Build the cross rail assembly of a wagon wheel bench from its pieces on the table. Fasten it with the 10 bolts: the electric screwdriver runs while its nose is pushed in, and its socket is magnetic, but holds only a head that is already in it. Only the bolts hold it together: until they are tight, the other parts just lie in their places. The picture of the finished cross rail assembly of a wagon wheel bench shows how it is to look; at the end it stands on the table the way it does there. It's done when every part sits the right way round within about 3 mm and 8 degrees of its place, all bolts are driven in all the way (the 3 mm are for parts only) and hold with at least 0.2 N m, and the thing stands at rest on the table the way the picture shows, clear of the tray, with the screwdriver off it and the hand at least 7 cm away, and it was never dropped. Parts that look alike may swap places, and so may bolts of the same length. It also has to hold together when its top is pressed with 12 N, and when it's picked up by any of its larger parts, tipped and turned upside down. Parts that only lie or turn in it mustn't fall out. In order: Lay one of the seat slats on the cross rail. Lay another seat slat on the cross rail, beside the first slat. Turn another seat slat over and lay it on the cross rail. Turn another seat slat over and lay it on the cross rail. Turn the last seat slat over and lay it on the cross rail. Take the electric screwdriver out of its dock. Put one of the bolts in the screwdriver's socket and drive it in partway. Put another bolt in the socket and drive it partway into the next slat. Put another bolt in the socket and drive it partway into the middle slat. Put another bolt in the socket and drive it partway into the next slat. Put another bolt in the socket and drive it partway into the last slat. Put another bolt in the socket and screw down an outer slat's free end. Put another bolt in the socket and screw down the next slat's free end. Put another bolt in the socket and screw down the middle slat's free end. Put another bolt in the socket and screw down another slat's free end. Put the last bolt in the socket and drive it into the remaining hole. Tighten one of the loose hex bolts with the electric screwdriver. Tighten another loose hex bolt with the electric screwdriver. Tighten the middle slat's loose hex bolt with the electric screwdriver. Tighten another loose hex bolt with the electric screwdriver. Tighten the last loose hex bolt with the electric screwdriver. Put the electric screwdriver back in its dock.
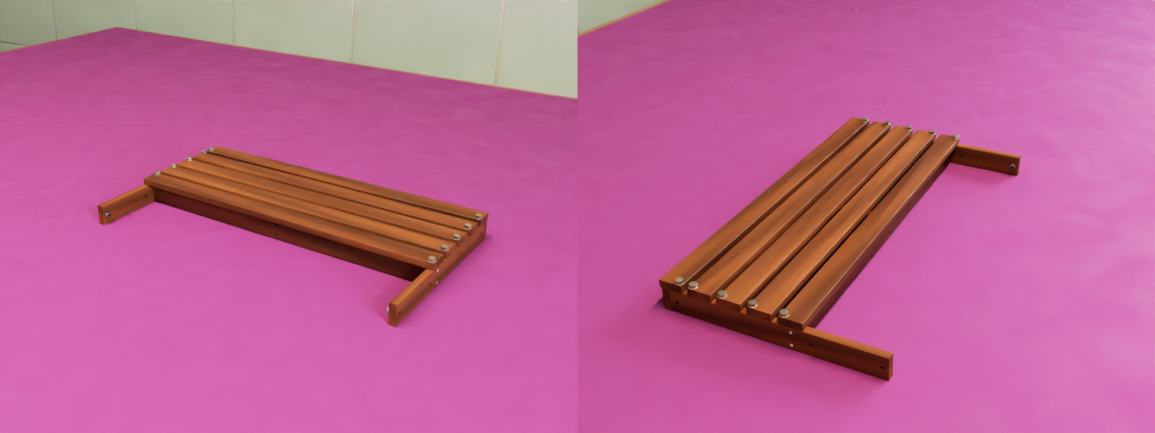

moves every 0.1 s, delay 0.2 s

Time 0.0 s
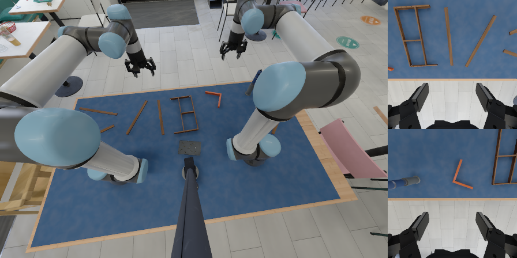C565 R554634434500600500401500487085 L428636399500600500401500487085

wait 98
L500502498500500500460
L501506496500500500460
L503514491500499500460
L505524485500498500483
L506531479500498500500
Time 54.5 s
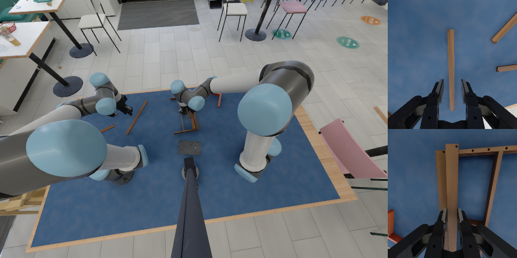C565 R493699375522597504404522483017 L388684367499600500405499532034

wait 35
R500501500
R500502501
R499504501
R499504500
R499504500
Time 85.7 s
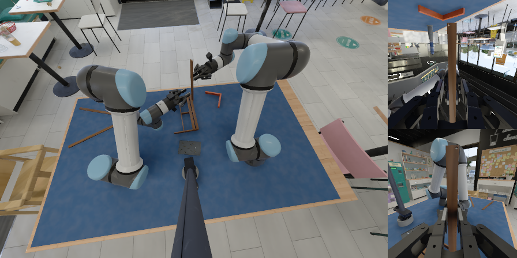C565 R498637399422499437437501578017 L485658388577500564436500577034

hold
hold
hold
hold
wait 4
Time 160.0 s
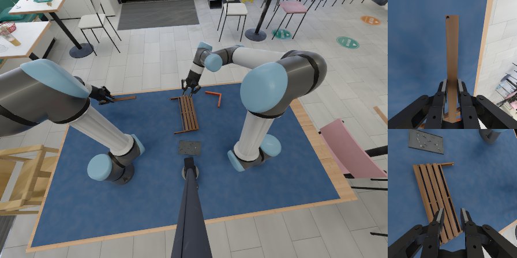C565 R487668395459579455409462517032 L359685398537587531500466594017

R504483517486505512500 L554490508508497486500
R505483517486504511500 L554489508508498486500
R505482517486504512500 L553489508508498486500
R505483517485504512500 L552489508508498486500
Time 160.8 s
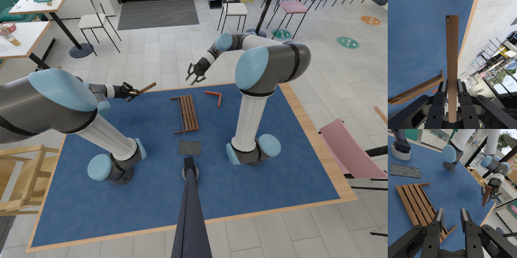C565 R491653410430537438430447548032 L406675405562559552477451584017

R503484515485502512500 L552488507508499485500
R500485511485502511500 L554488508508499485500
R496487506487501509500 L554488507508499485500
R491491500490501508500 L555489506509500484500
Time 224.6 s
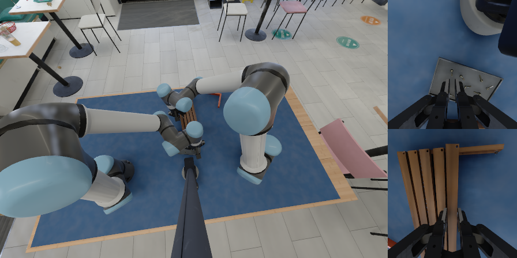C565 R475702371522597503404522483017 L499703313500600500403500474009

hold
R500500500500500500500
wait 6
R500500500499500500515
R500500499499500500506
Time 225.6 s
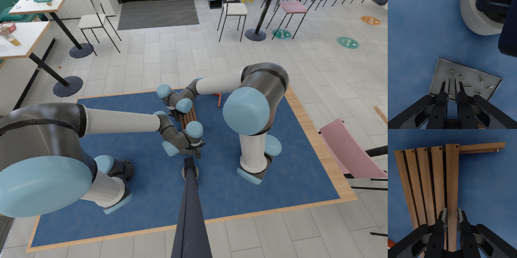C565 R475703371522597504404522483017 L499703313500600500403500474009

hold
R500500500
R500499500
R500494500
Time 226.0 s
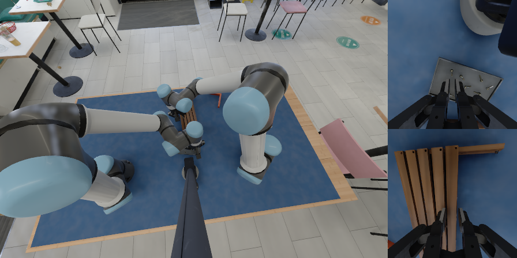C565 R475703371522598503404522483023 L499703313500600500403500474009

R500487500
R500480501
R500476501
R500480500
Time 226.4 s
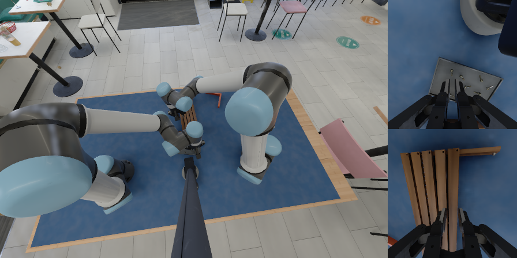C565 R475697371522598504404522483024 L499703313500600500403500474009

R500487500
R500495500
hold
R500500500
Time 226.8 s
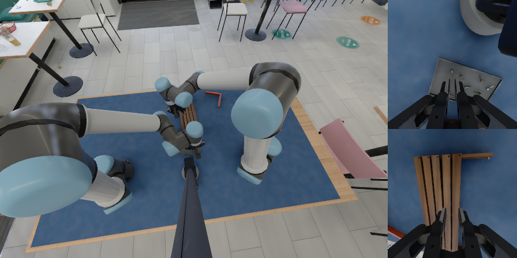C565 R475691371522598503404522483024 L499703313500600500403500474009

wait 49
R500500500500500500537
R504497501
R508492501
R516484502500500501500
R525477504
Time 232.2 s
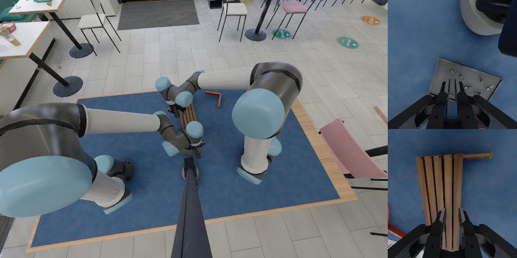C565 R477689372522598504404522483024 L499703313500600500403500474009

R532470505500500501500
R536468506500500502500
R538465506499500502500
R538466506499500501500
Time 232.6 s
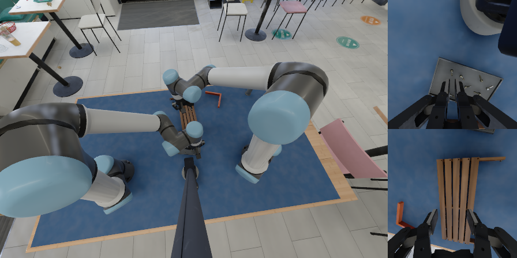C565 R490677374519598504403519483060 L499703313500600500403500474009

R538466507500500501500
R539468508500500501500
R541470510499500501500
R541471511
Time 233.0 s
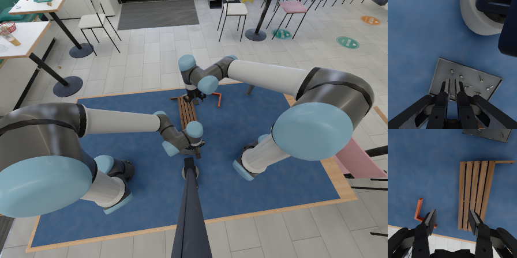C565 R507663377515599503403516482061 L499703313500600500403500474009

R542472513499500500500
R543474514499500501500
R544476516
R544478517500500501500
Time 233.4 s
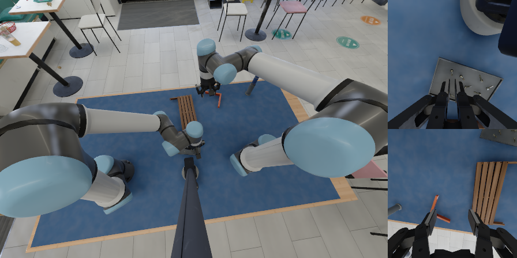C565 R525651382512599502402513482061 L499703313500600500403500474009

R546480519500500501500
R544482520
R543484521499501501500
R545485522
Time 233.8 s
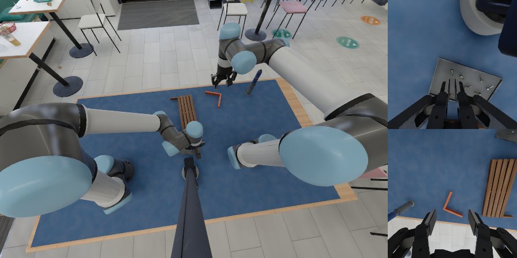C565 R544642390510599502402510482061 L499703313500600500403500474009

R546489523500500501500
R545492524500500501500
R545495525499500501500
R546497527499500501500
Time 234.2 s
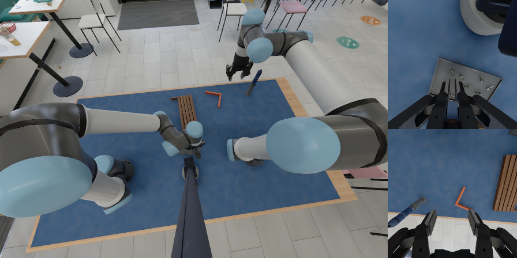C565 R563637400507600501402507482061 L499703313500600500403500474009

R544501528500500501500
R543504529500500501500
R541507529500500501500
R541509531500500501500
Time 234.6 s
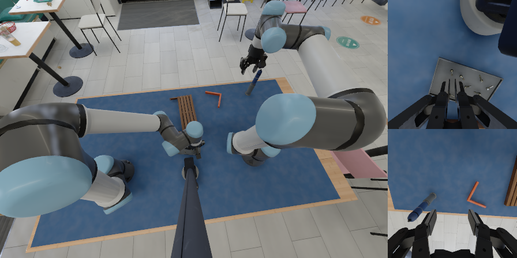C565 R583637412504600500402504482061 L499703313500600500403500474009

R539512529500500501500
R538513529500500501500
R531511525
R525510520500500501500
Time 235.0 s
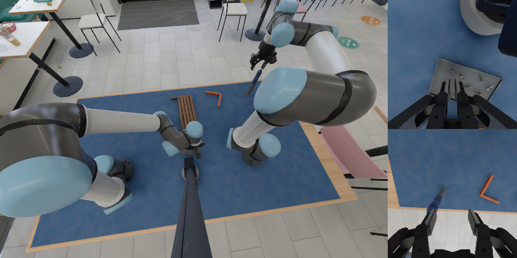C565 R600641425501600500402501482061 L499703313500600500403500474009

R517507515
R511504509
R505501504
hold
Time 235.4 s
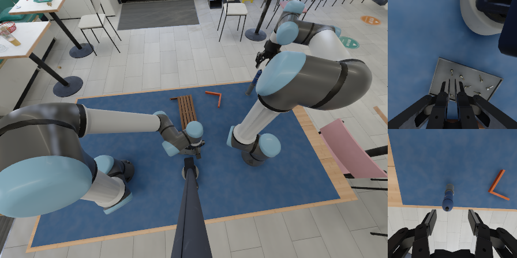C565 R608645431500600499402499482061 L499703313500600500403500474009

hold
hold
hold
hold
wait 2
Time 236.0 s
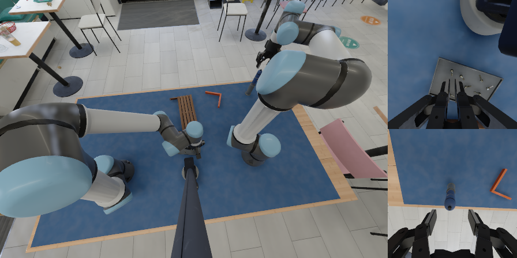C565 R609645432500600500402500482061 L499703313500600500403500474009

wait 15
R500502500
R501507501
R503515502
R504525502
R504532502
R502533501
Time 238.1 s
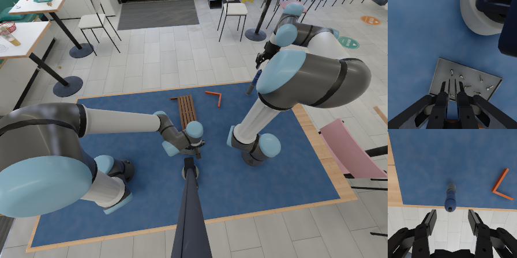C565 R610649432500600500402500482061 L499703313500600500403500474009

R501529500
R500521500
R500513500
hold
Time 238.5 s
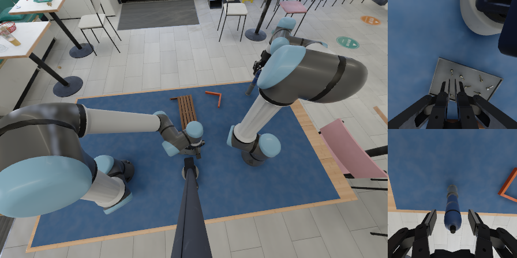C565 R610663432500600499402500482061 L499703313500600500403500474009

hold
hold
R499500499500500500460
R499500500500500500460
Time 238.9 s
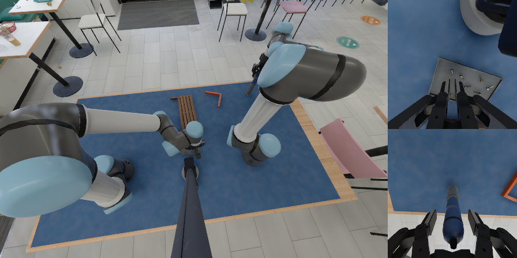C565 R610665433500600500402500482061 L499703313500600500403500474009

R500500500500500500460
R500500500500500500465
hold
hold
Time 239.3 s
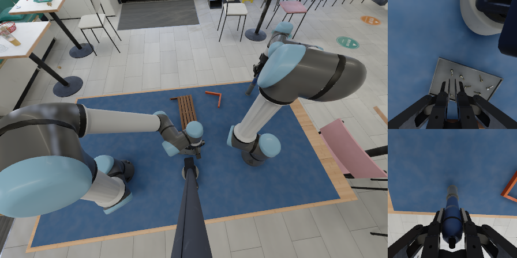C565 R610665433500600500402500482030 L499703313500600500403500474009

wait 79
L500499501500498500500
L499497503500496500500
L498495505500491500500
L498493507500487500500
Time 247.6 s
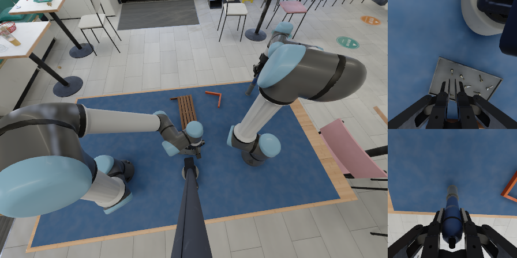C565 R610665432500600500402500482030 L499703313500600500404500472009

L498491509500484500500
L497489510500483500500
L496489510500482500500
L496490509500482500500
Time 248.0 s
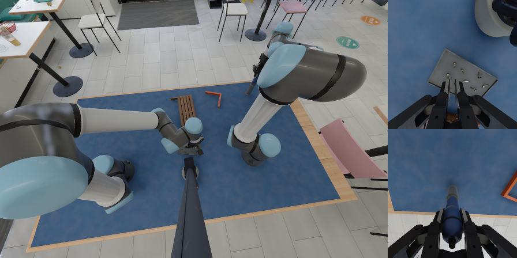C565 R610665432500600500402500482030 L498699317500600500413500451009

L496490509500482500500
L495490509500482500500
L495490509500482501500
L495491508500483501500
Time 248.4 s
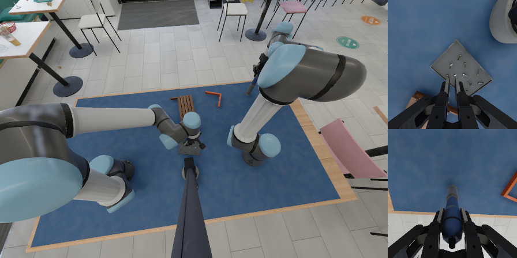C565 R610665432500600500402500482030 L496695321501600500430500429009

L494492507500483500500
L492494505500483500500
L491498501500483500500
L490502497500482500500
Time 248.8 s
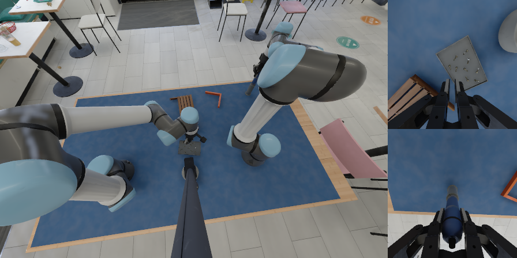C565 R610665432500600500402500482030 L493691324500600500451500413009

L491506494500482500500
L493507492501482501500
L495508491500482501500
L495509491500483500500
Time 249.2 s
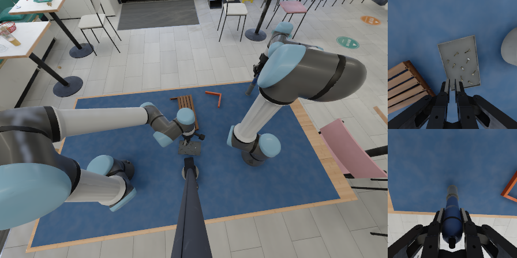C565 R610665432500600500402500482030 L489693321500600500477500403009

L495510490500482500500
L495510489500482500500
L496510490500484500500
L496511490500484500500
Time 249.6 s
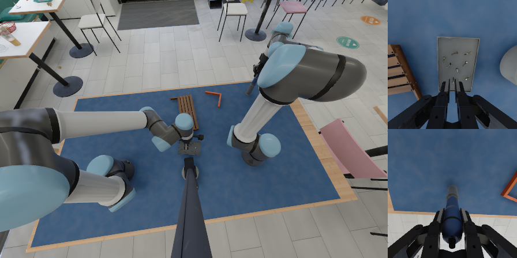C565 R610665432500600500402500482030 L487697317500600500504500400009

L497510492500487500500
L497509494500490500500
L498508497500494500500
L499507498500497500500
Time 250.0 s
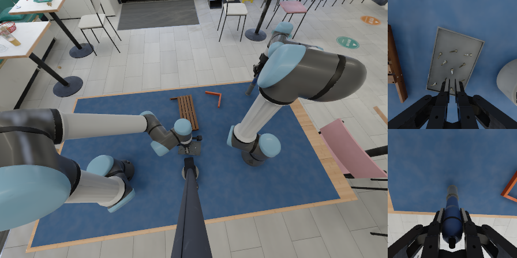C565 R610665432500600500402500482030 L486702314500600500524500403009

L500504499
L500501500500499500500
L500500500
hold
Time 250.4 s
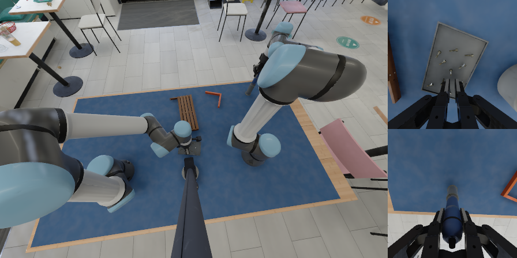C565 R610665432500600500402500482030 L485703313500600500527500404009

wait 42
L501501500500501501500
L502502501499501503500
L502503502499501505500
L503503502499501506500
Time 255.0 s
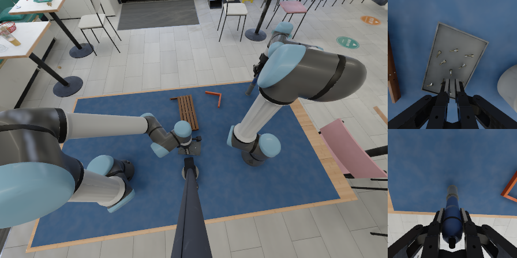C565 R610665432500600500402500482030 L486704313498600500526500403009

L502504501498502506500
L502504502498502505500
L502503502499501504500
L501502501499500503500
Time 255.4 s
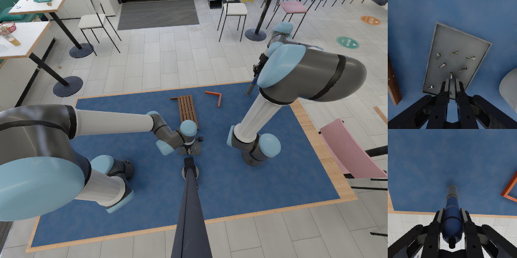C565 R610665432500600500402500482030 L487705314490599498524500403009

L501503500
L501503500
L500503500
L500503501
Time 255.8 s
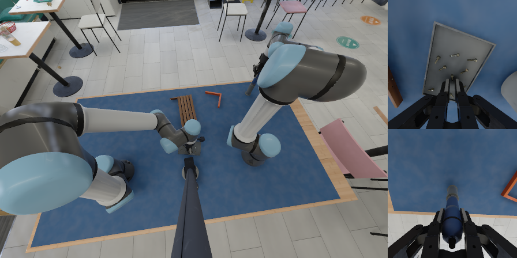C565 R610665432500600500402500482030 L487707314486599496524500403009

L500503501
R500500500 L500500500500500500497
hold
hold
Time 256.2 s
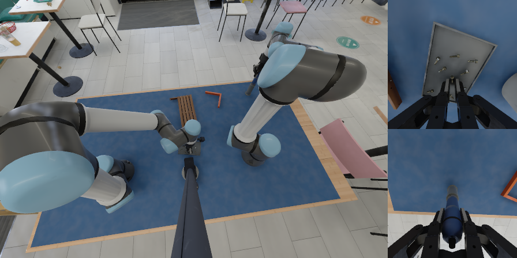C565 R610665432500600500402500482030 L487707314486599496524500403009

hold
hold
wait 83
L500500500500500500503
hold
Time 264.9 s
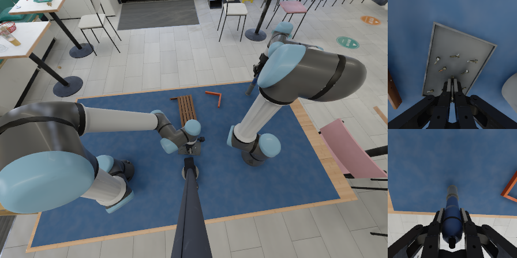C565 R610665433500600500402500482030 L487707314486599497524500403002

L500500500500500500495
hold
hold
hold
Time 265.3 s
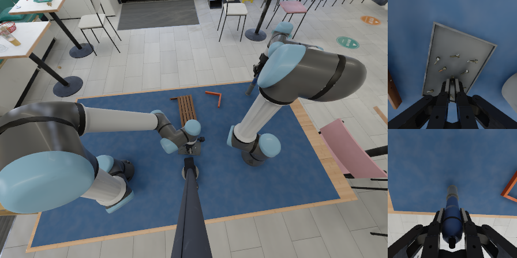C565 R610665433500600500402500482030 L487707314486599497524500403002

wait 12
R500498500 L500498500
R500492500 L500492500
R500482500 L499486501499501499500
R500469501 L497483504496504498500
